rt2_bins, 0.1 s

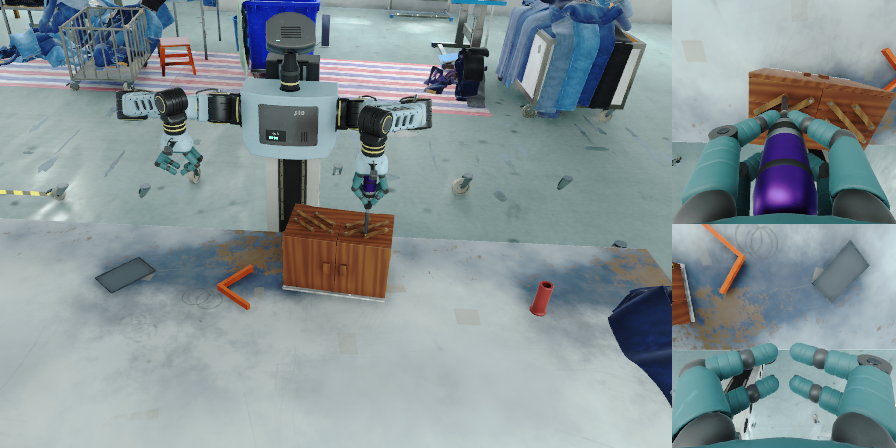R 405 -289 1060, 0 0 -100, 0 -100 0, 9, tips 19 -13 109, 19 13 109, -19 13 109, -19 -13 110. L 533 252 1088, -2 1 -100, 0 -100 -1, 6, tips 19 11 129, 19 -11 130, -19 -5 128, -19 5 128. Base. Camera 1778 143 1832, -83 2 -56, -1 100 5

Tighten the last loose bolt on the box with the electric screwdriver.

0 128 128 128 128 128 128 234 128 128 128 128 128 128 128 128 128 128 128 128 128 128 127 128 128 128 255 128 128 128 128 128 128 128 128 128 128 128 128 128 128 128
